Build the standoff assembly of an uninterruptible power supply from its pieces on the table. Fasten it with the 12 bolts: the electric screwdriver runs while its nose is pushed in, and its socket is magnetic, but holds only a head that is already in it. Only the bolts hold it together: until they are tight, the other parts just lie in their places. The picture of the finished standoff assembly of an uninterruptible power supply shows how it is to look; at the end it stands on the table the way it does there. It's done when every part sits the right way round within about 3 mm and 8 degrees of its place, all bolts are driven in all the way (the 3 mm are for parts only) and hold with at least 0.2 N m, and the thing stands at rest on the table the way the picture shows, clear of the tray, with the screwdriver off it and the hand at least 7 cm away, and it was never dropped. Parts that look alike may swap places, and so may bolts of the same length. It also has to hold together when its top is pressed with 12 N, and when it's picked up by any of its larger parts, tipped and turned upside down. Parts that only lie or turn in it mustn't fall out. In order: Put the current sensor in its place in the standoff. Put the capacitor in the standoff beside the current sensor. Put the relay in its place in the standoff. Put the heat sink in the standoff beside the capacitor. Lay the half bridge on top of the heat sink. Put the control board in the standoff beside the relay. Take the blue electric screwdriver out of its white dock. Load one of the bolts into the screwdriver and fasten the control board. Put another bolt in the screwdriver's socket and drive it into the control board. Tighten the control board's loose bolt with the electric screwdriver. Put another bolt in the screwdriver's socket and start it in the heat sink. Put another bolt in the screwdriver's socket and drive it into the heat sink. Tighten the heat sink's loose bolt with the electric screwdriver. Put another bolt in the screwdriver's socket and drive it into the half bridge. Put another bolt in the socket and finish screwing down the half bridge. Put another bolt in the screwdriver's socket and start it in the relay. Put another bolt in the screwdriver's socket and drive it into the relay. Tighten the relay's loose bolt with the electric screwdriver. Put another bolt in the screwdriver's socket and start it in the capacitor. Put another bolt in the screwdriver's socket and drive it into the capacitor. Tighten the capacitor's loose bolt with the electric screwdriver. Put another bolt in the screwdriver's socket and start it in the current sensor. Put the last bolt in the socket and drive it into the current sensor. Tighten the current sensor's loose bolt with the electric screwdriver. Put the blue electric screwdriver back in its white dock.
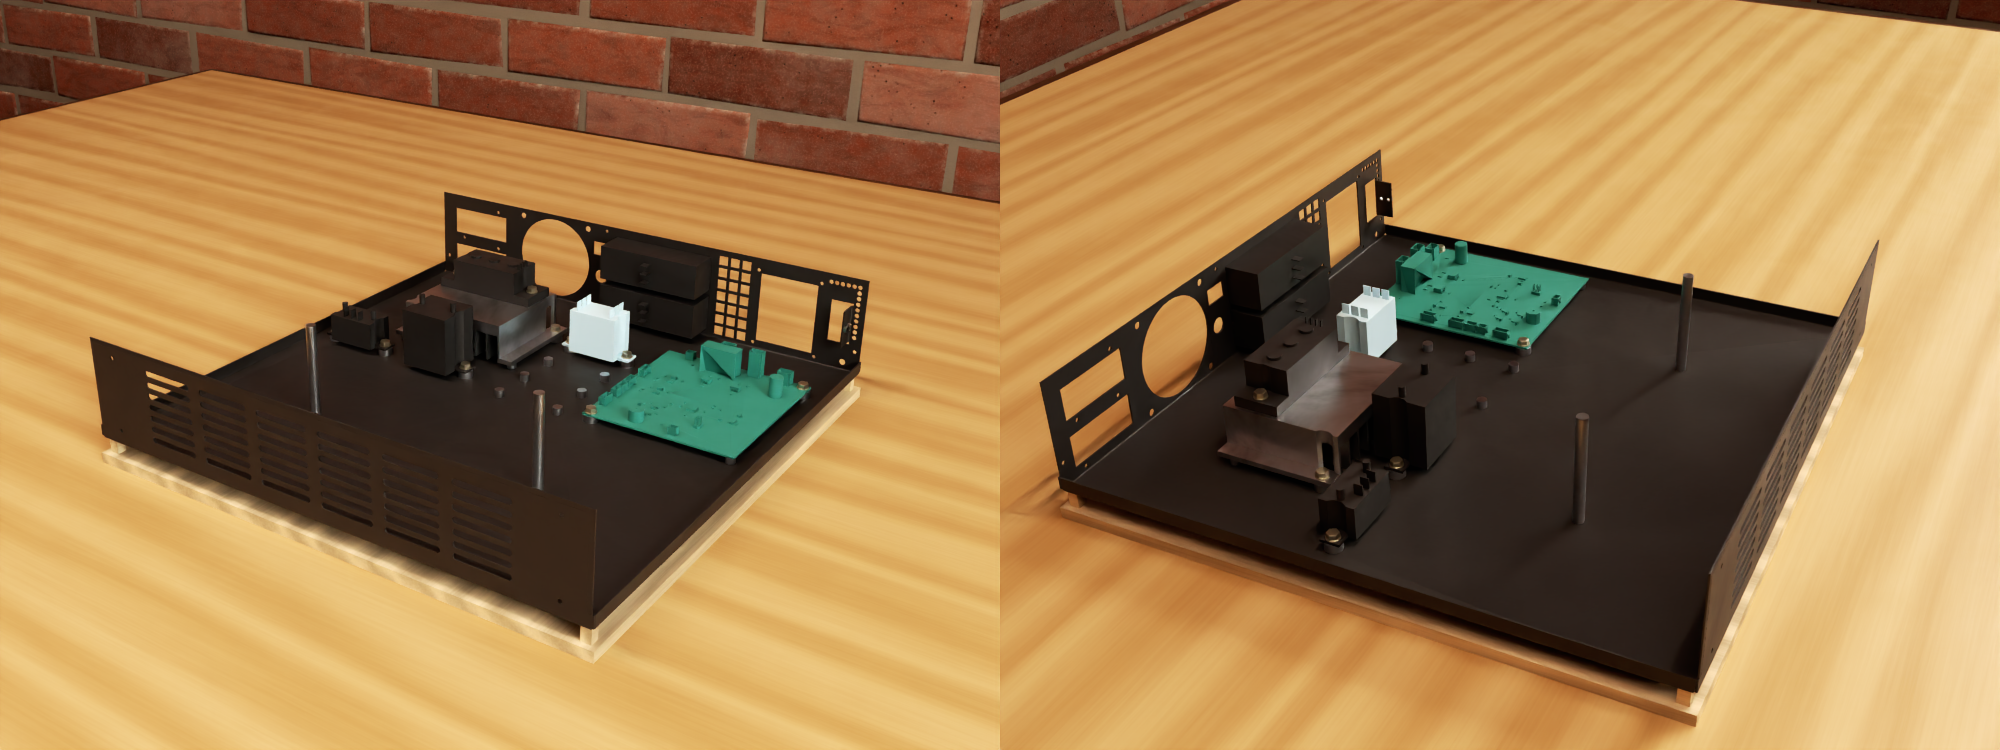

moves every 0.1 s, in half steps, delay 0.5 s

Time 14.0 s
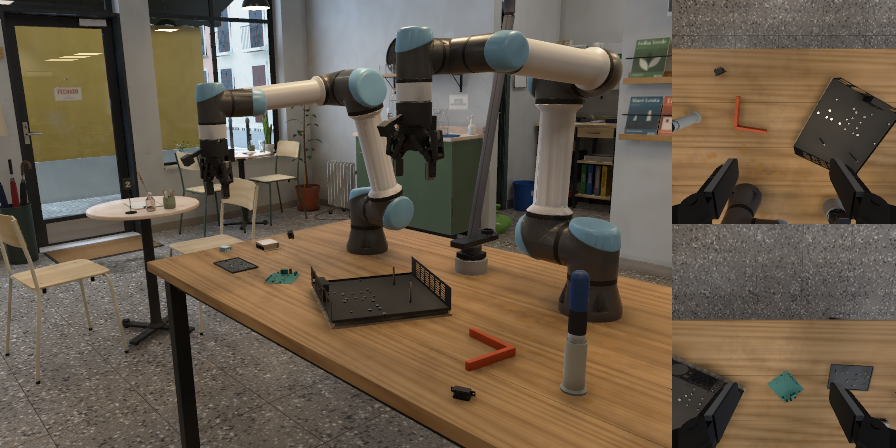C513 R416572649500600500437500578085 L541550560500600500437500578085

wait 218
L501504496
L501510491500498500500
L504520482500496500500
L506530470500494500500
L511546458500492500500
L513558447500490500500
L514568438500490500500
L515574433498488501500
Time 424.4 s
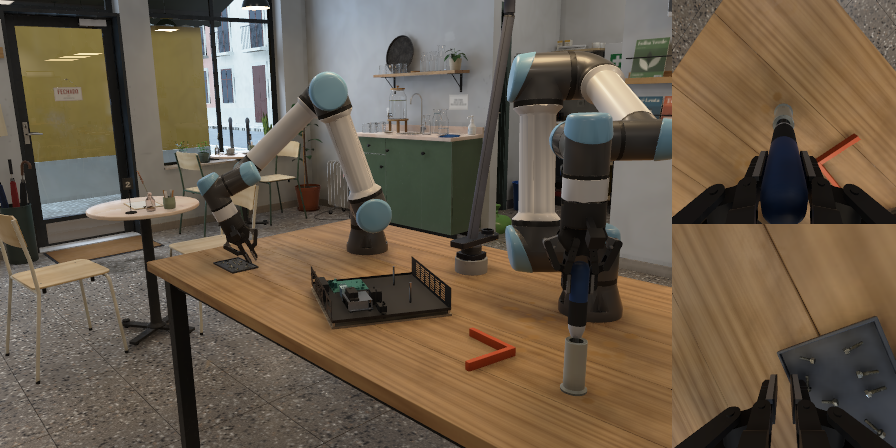C513 R425637718542591507411542484013 L608592500500600500401500514032

R489500498 L501450497
R489500498 L500452500
R489500498 L494454506500502500500
R491502499 L485460518501504502500
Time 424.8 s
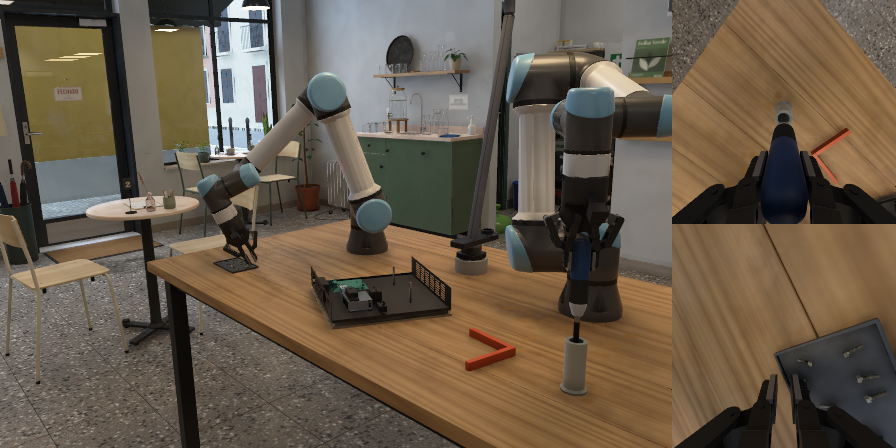C513 R425639718542591508411542484013 L608581501500600500401500514032

L476470534499508504500
R500500500 L465482551500512506500
R503494501 L454494563501514508500
R504490501499498503500 L447502574501518510500
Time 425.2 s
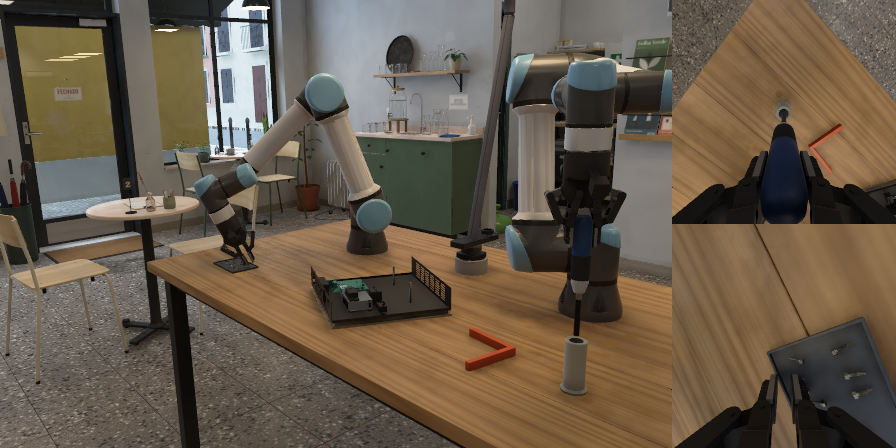C513 R423638718542591508411542484013 L608570501500600500401500514032

R502488499496494508500 L441502580501520510500
R497492497491484516500 L439504581501520510500
R492498496486472526500 L439502585502520512500
R492504494482464534500 L439502585500520513500
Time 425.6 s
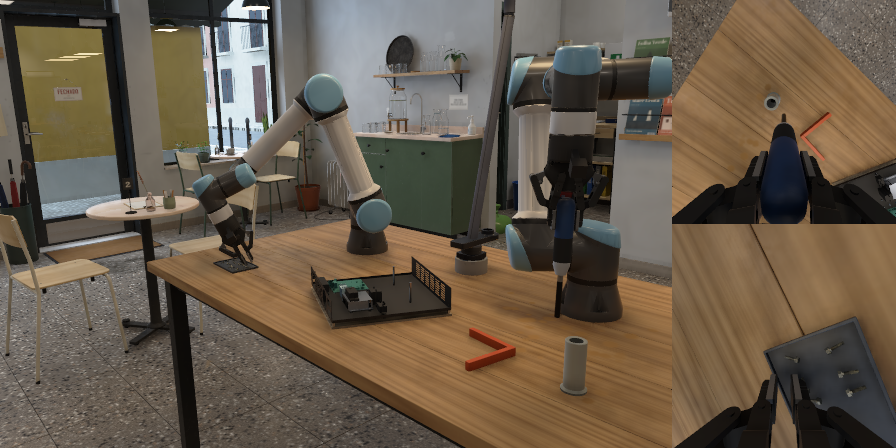C513 R422638717542591508411542484013 L602565509497600500402497521032

R494504494484460538500 L439504585500520513500
R494504494487462536500 L438506583500518511500
R494502496492468530500 L436506584500520513500
R497502497495480521500 L437504581498520513500
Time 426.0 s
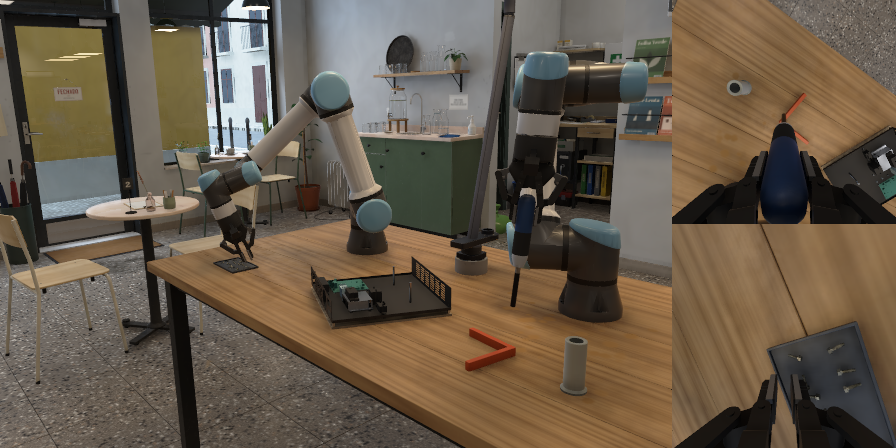C513 R422636717533594506409533474013 L589566527490599501407490536032

L437502581498518513500
R500500500499498504500 L438502583498520511500
L439504585498520511500
R500500500500500500500 L439504585498520513500
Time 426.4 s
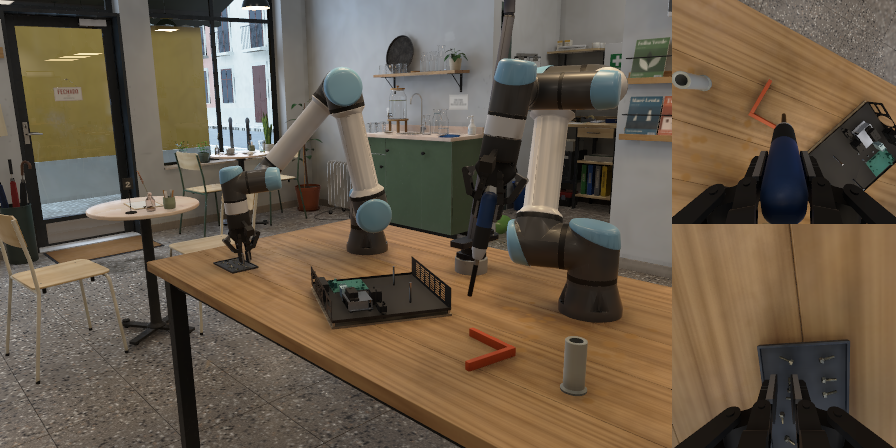C513 R420637716507600501416506446013 L575568546482598503414483549032

L438504588496520514500
L439504585496518514500
L439504585496518514500
L440504583496518514500
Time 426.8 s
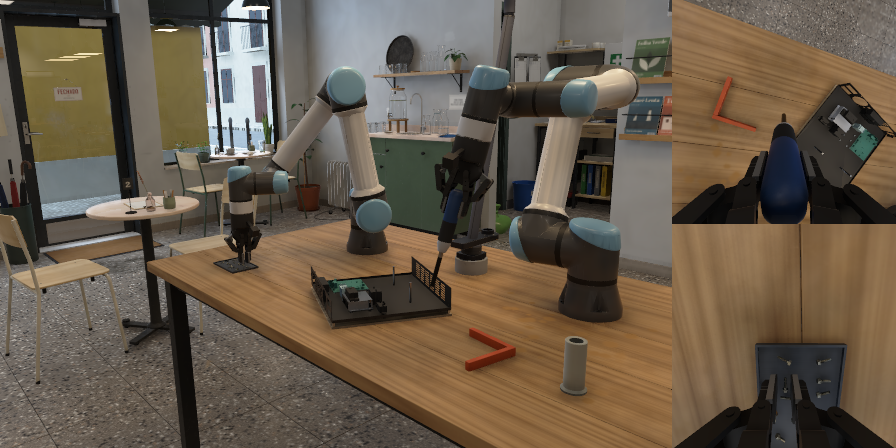C513 R420637716499600500419499441013 L562569564475597504424478562032

L439502581496520514500
L440502583496520514500
L440504583496518512500
L437504586494518513500
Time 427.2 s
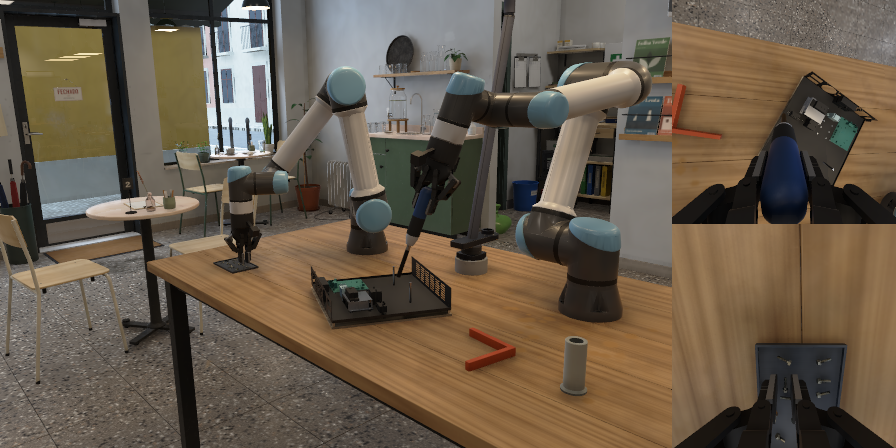C513 R420637715500600500419500441013 L548570583467594505436474573032

L438504583495518515500
L439504585495518515500
L438502583495518515500
L437502586495518515500
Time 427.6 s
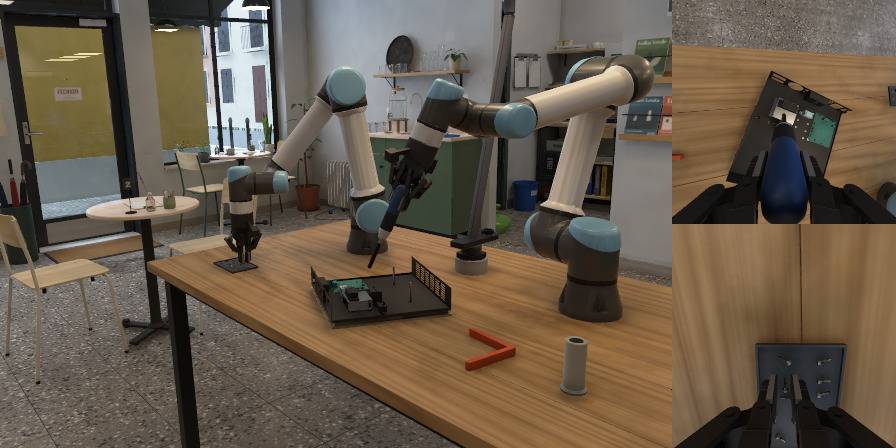C513 R420637716499600500419500441013 L535571602460591507450472582032

L436502584493518515500
L437504581492518513500
L438504583492518513500
L437502586493516515500
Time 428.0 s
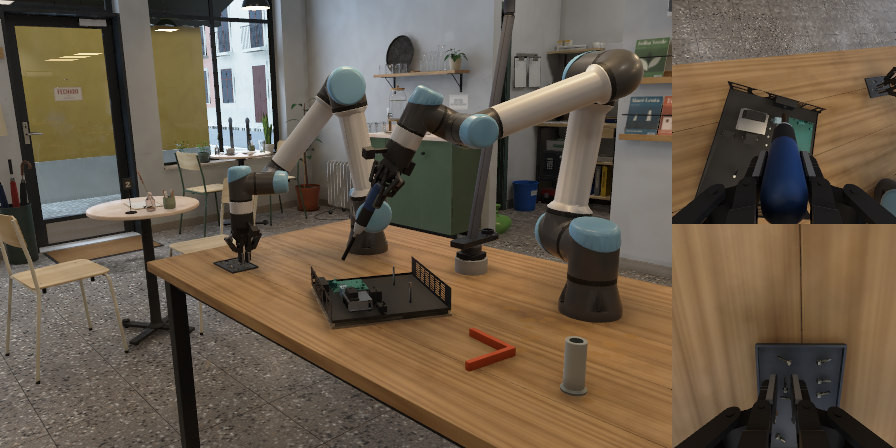C513 R420637716499600500419500441013 L521573621453588508464473589032

L438502583493516515500
L437506581492516513500
L435506580492516513500
L439508574492514513500
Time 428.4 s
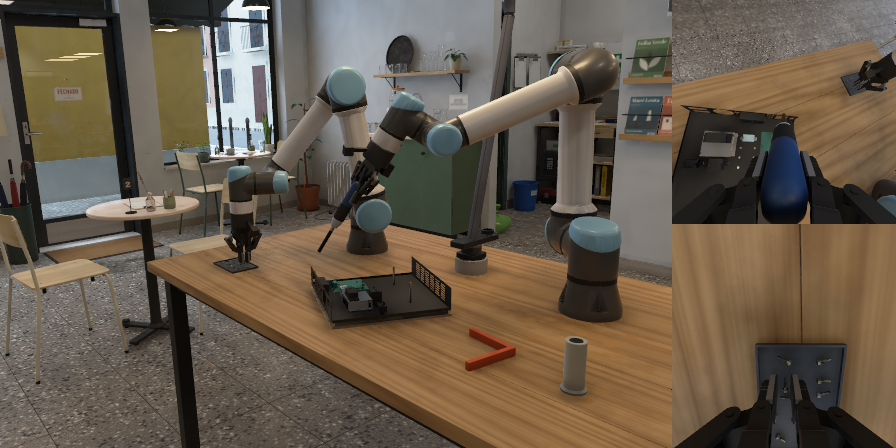C513 R420637716499600500419500441013 L508574639447584509479476595032

L447514559494510513500
L456518543495508510500
L467518526498506507500
L477512512
